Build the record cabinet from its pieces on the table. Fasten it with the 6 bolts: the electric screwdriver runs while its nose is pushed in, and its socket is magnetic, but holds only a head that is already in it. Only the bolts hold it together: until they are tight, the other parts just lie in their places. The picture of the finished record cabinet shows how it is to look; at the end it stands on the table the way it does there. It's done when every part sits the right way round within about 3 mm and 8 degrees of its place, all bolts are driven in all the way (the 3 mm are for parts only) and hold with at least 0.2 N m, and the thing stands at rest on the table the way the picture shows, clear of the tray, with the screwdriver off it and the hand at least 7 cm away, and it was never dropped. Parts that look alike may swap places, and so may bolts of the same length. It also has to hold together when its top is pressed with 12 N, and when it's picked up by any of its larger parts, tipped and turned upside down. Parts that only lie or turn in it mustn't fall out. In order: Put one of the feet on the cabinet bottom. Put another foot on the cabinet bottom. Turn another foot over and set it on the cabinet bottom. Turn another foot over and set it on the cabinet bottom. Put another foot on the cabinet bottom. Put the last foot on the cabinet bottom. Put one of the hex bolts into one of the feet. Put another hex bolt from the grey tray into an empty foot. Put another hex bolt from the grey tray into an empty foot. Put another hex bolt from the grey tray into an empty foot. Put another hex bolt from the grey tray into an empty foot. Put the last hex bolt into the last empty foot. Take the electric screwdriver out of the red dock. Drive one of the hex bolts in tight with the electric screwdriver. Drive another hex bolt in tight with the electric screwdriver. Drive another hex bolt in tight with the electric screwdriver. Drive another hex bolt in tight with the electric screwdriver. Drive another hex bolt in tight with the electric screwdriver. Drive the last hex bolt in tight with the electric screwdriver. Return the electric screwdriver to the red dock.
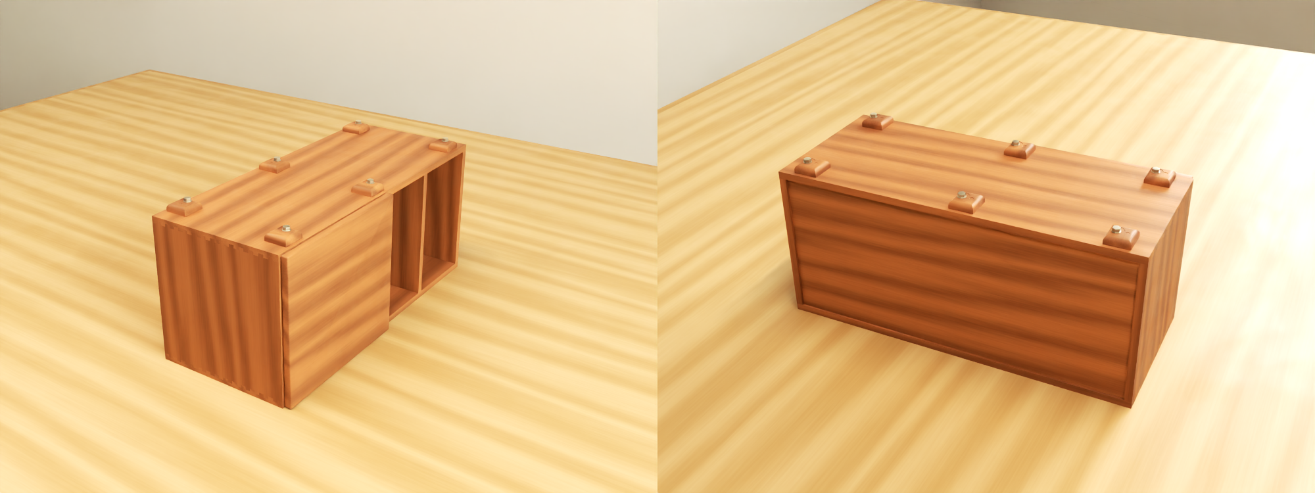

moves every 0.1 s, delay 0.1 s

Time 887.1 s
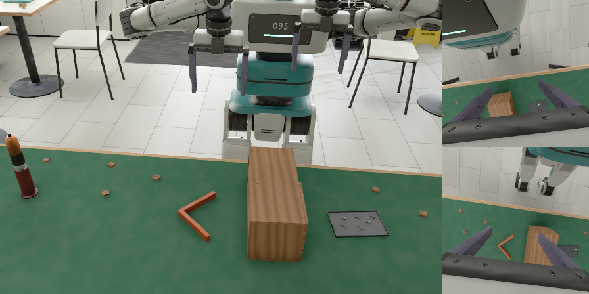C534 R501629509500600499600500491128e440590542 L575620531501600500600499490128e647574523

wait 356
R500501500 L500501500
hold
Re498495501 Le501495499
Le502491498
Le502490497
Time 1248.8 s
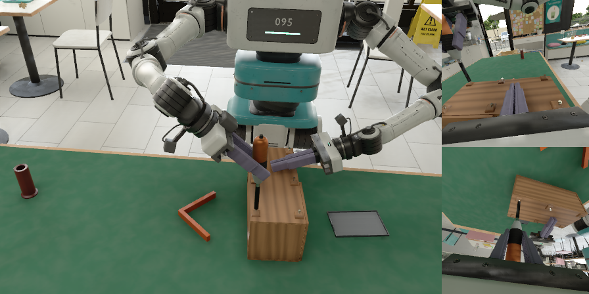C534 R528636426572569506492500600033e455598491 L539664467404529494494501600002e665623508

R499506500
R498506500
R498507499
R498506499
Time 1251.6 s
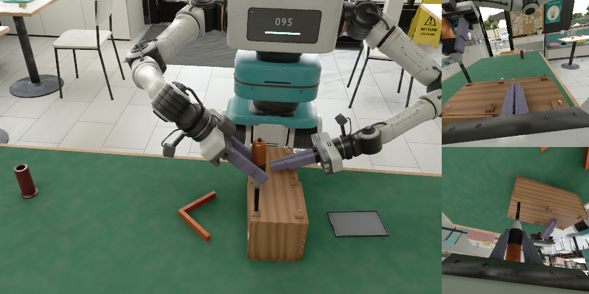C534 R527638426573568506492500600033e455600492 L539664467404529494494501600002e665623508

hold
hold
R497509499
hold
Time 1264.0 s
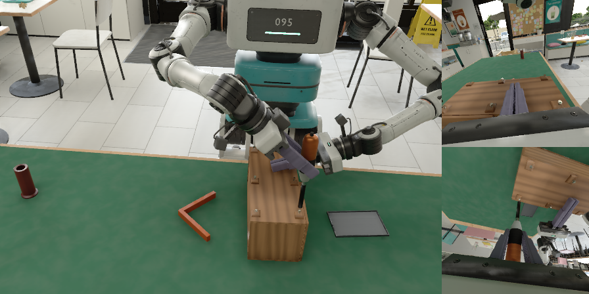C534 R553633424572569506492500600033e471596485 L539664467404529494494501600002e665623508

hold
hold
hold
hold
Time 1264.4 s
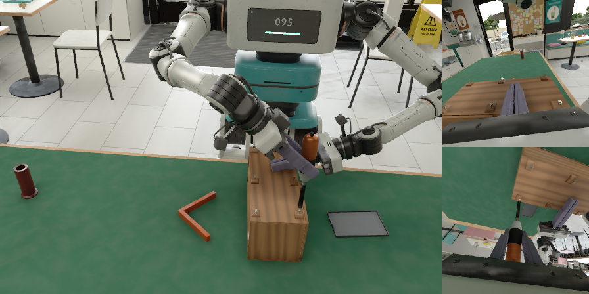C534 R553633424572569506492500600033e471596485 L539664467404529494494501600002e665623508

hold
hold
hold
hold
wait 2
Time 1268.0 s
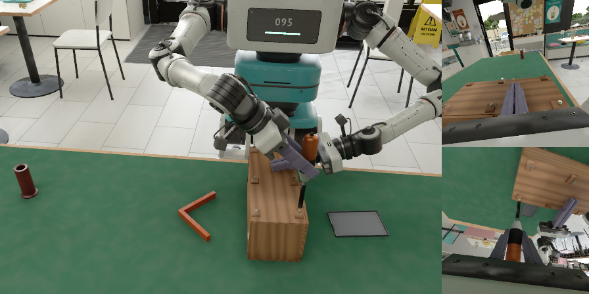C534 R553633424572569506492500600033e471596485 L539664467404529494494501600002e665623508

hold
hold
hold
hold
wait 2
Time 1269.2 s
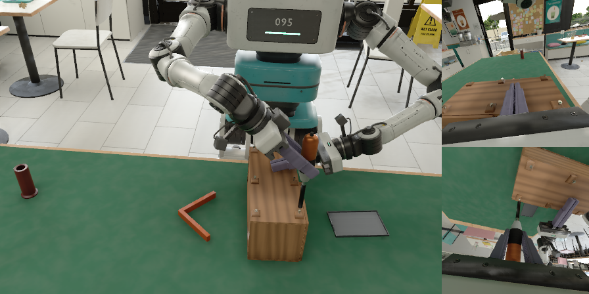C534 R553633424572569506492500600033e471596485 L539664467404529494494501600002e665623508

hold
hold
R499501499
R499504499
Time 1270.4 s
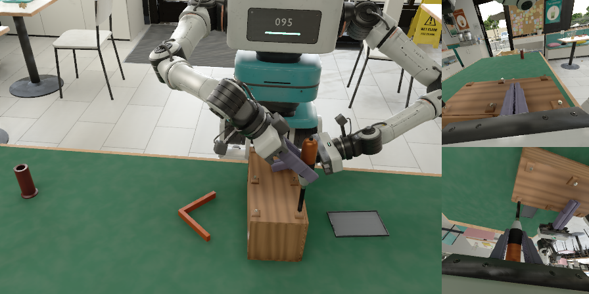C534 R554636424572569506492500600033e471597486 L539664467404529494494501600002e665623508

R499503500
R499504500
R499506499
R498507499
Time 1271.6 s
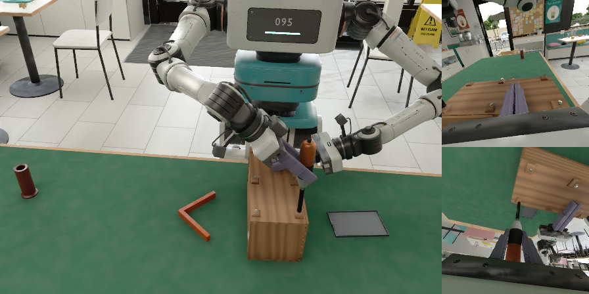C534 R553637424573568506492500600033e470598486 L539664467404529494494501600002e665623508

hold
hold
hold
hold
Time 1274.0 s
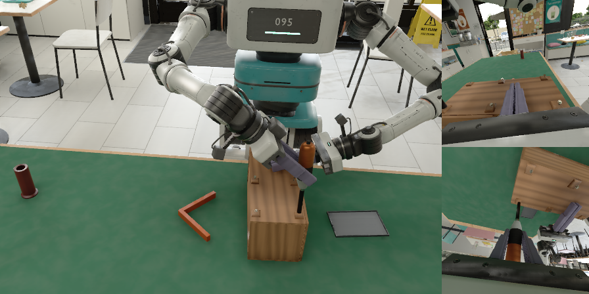C534 R553638424573568506492500600033e470599486 L539664467404529494494501600002e665623508

R498509499
hold
hold
R498509499
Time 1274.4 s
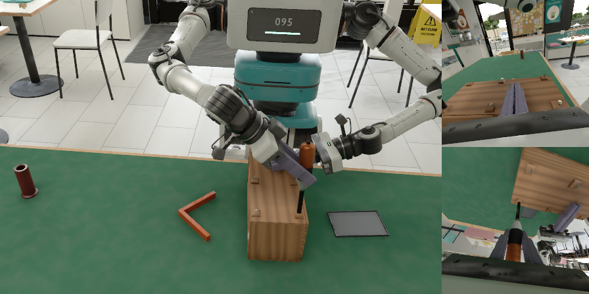C534 R553638424573568506492500600033e470599486 L539664467404529494494501600002e665623508

hold
R498509499
hold
hold
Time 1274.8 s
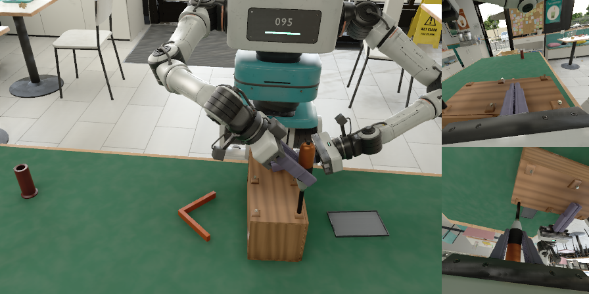C534 R553639424573568506492500600033e470599486 L539664467404529494494501600002e665623508

R498509499
hold
hold
hold
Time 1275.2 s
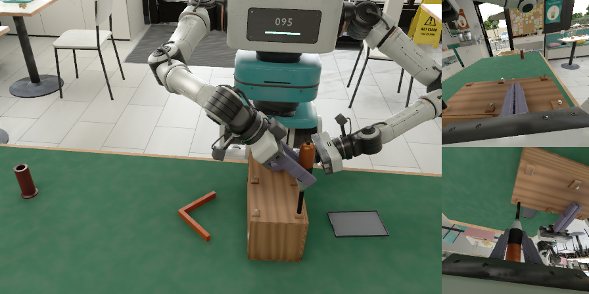C534 R553639424573568506492500600033e470599486 L539664467404529494494501600002e665623508

hold
hold
hold
hold
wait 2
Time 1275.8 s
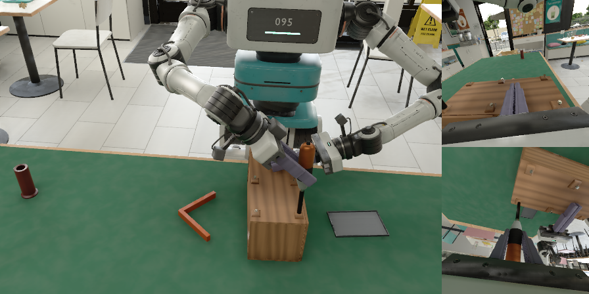C534 R553639424573568506492500600033e470599486 L539664467404529494494501600002e665623508

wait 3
R499505499
R501501499
R502498499
R501497499
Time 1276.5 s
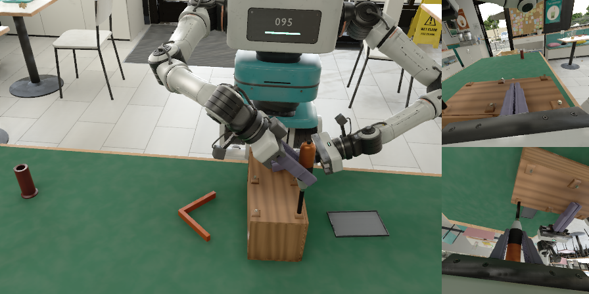C534 R553638424573568506492500600033e470599486 L539664467404529494494501600002e665623508

R501496499
R501493499
R501492499
R500495500
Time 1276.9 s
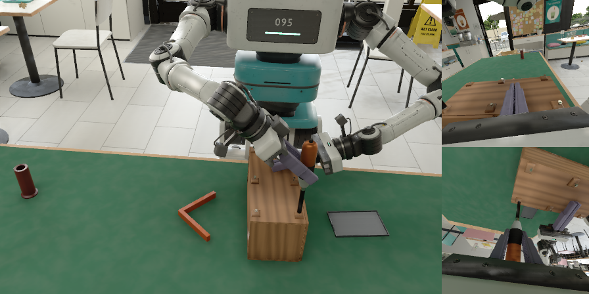C534 R554636424572569506492500600033e471597485 L539664467404529494494501600002e665623508

R499493500
R499489501
R500486507
R501484516
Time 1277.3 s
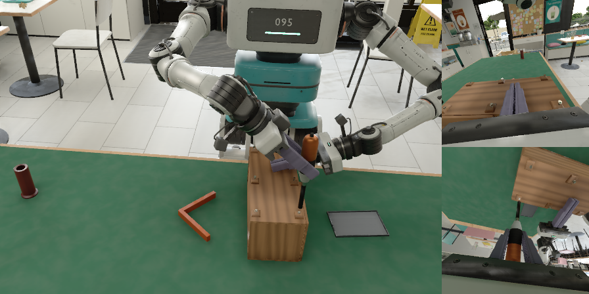C534 R554633425572569506492500600033e470596485 L539664467404529494494501600002e665623508

R502486528
R503489538
R503495544
R502501545
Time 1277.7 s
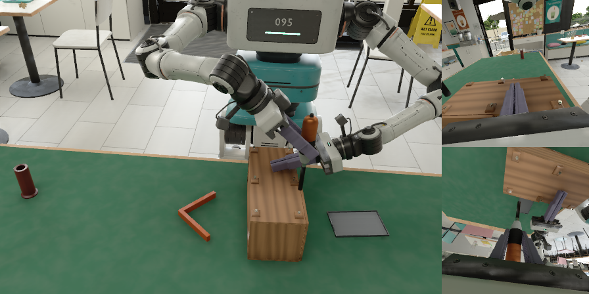C534 R554627436572569505492500600033e460595489 L539664467404529494494501600002e665623508

R501506537
R501509526
R500511515
R500511508
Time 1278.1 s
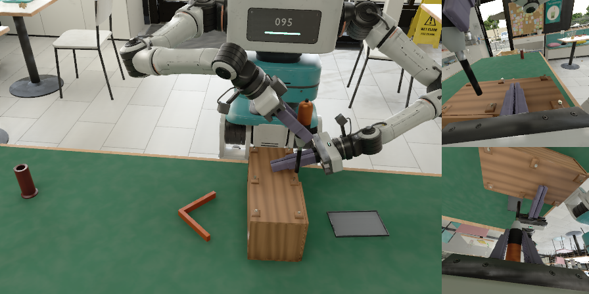C534 R555629453572569506492500600033e450598494 L539664467404529494494501600002e665623508

R500509503
R500507500
hold
R499501499
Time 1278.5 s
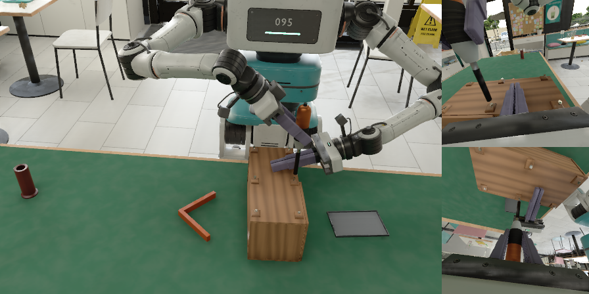C534 R555633455572569506492500600033e449600495 L539664467404529494494501600002e665623508

hold
hold
hold
hold
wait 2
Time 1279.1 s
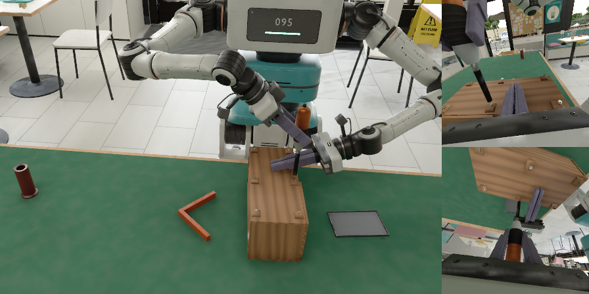C534 R555633455572569506492500600033e449600495 L539664467404529494494501600002e665623508

hold
hold
hold
hold
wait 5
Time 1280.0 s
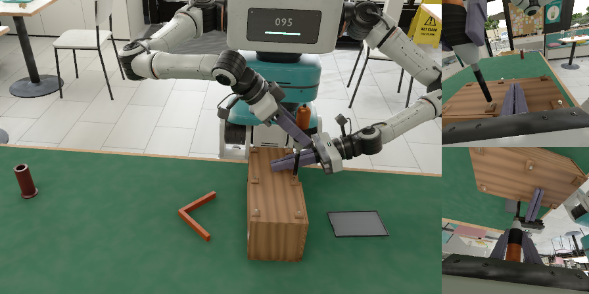C534 R555633455572569506492500600033e449600495 L539664467404529494494501600002e665623508

hold
hold
hold
hold
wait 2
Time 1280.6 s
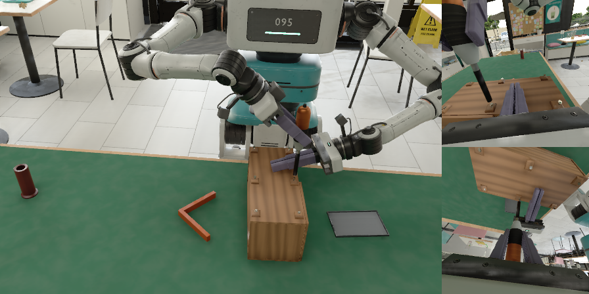C534 R555633455572569506492500600033e449600495 L539664467404529494494501600002e665623508

hold
hold
hold
hold
hold
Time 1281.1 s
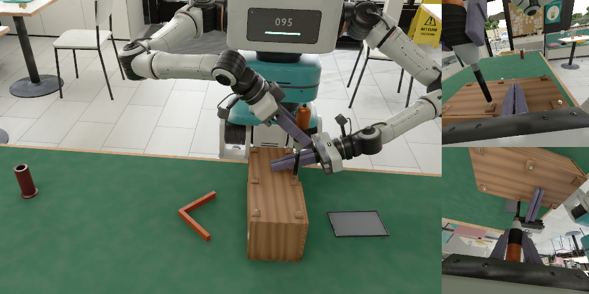C534 R555633455572569506492500600033e449600495 L539664467404529494494501600002e665623508

hold
hold
hold
hold
hold
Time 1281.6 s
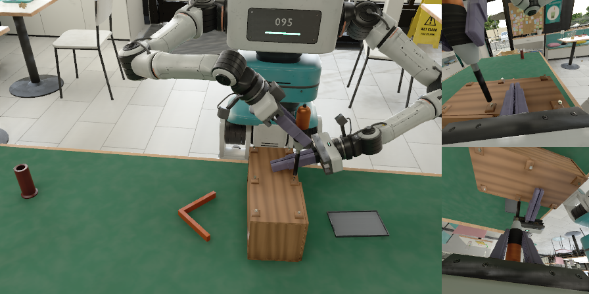C534 R555633455572569506492500600033e449600495 L539664467404529494494501600002e665623508

hold
hold
hold
hold
hold
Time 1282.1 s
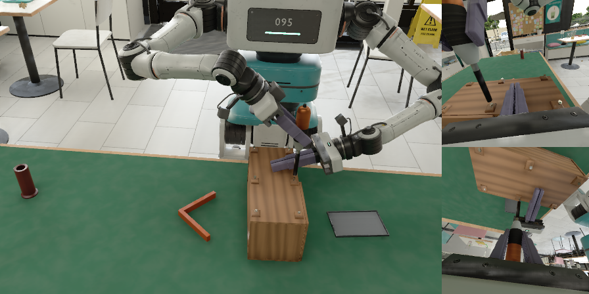C534 R555633455572569506492500600033e449600495 L539664467404529494494501600002e665623508

hold
hold
hold
hold
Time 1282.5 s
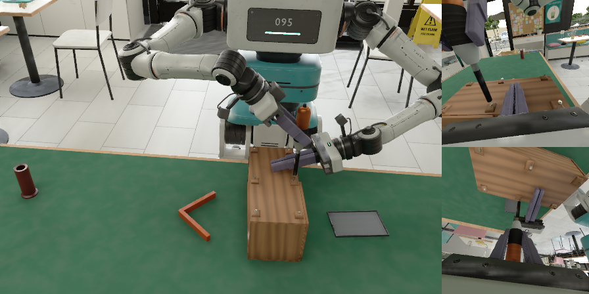C534 R555633455572569506492500600033e449600495 L539664467404529494494501600002e665623508

hold
hold
hold
hold
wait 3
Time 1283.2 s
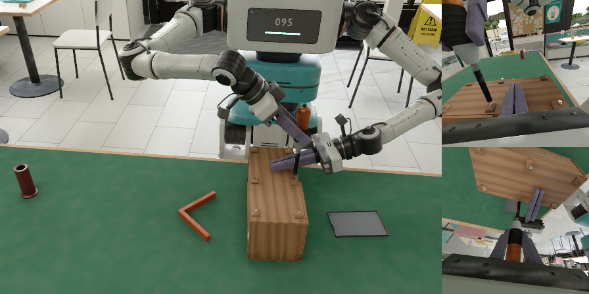C534 R555633455572569506492500600033e449600495 L539664467404529494494501600002e665623508

hold
hold
hold
hold
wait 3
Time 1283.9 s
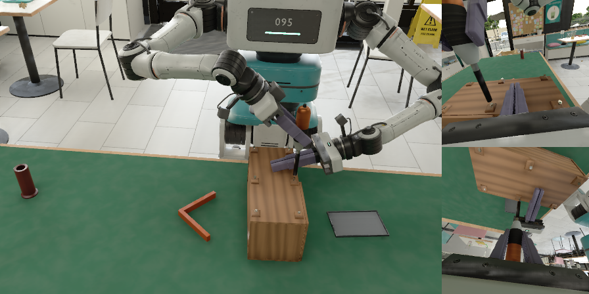C534 R555633455572569506492500600033e449600495 L539664467404529494494501600002e665623508

hold
hold
hold
hold
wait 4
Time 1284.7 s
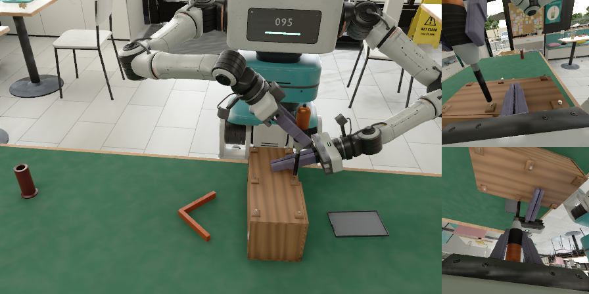C534 R555633455572569506492500600033e449600495 L539664467404529494494501600002e665623508

hold
hold
hold
hold
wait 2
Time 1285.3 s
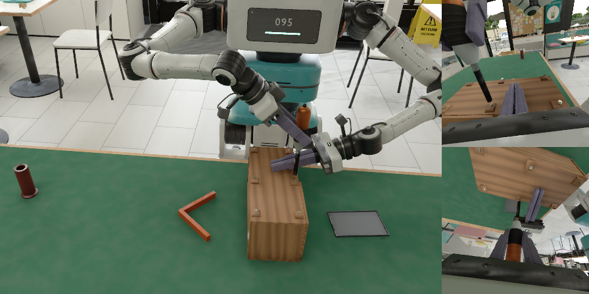C534 R555633455572569506492500600033e449600495 L539664467404529494494501600002e665623508

hold
hold
hold
hold
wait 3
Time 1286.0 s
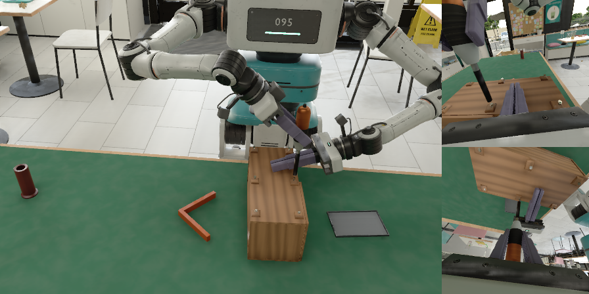C534 R555633455572569506492500600033e449600495 L539664467404529494494501600002e665623508

hold
hold
hold
hold
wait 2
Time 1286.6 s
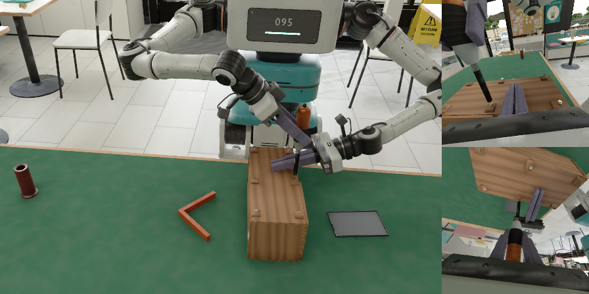C534 R555633455572569506492500600033e449600495 L539664467404529494494501600002e665623508

hold
hold
hold
hold
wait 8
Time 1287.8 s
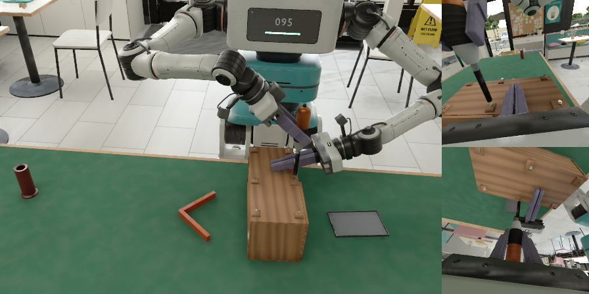C534 R555633455572569506492500600033e449600495 L539664467404529494494501600002e665623508

hold
hold
hold
hold
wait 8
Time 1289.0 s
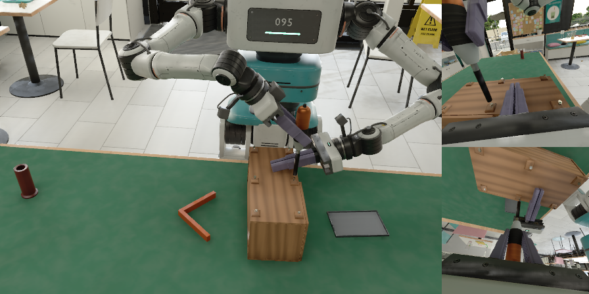C534 R555633455572569506492500600033e449600495 L539664467404529494494501600002e665623508

hold
hold
hold
hold
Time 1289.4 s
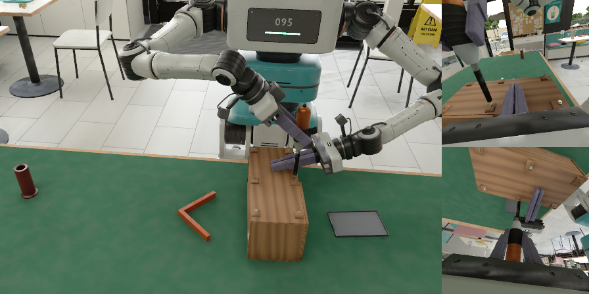C534 R555633455572569506492500600033e449600495 L539664467404529494494501600002e665623508

hold
hold
hold
hold
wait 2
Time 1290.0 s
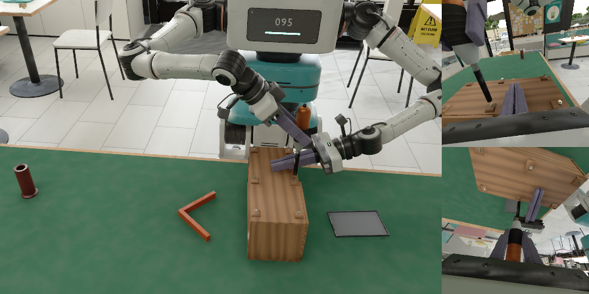C534 R555633455572569506492500600033e449600495 L539664467404529494494501600002e665623508

hold
hold
hold
hold
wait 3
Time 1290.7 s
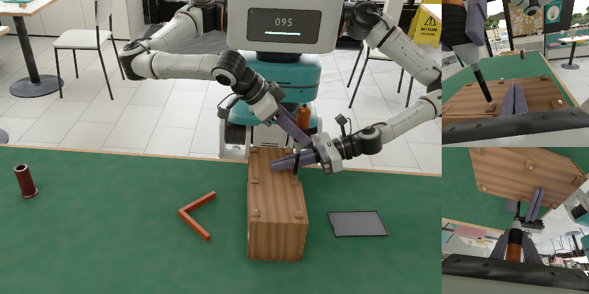C534 R555633455572569506492500600033e449600495 L539664467404529494494501600002e665623508

hold
hold
hold
hold
